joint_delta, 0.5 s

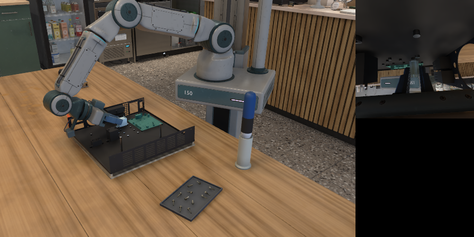R joints 40 69 14 72 -12 101 6, 418 -239 807, -75 41 -51, -48 -88 0, 17. Torso joints 505. Base. Camera 1267 364 1304, -83 -36 -43, -40 92 0

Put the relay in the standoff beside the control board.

R499505499497500498500483 B500500500
